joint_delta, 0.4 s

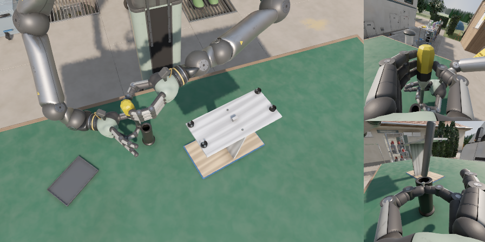R joints -4 39 -19 68 -51 54 87, 434 -217 852, 46 89 3, 89 -46 -1, 0, tips 0 -8 128, 23 78 144, 0 5 130, -23 89 140. L joints 30 20 -69 101 -11 -6 134, 460 -229 1027, 29 -95 -14, -94 -31 14, 26, tips 0 24 144, 23 -20 146, 0 -20 146, -23 -20 147. Torso joints 841. Base. Camera 863 -233 1634, -46 18 -87, 33 94 2

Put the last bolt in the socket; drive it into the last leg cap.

R499498502503500496501500t500504496i500500500m500496498r500500500 L491500497481505519488485t500477491i500513496m500514495r500516494 B500500500
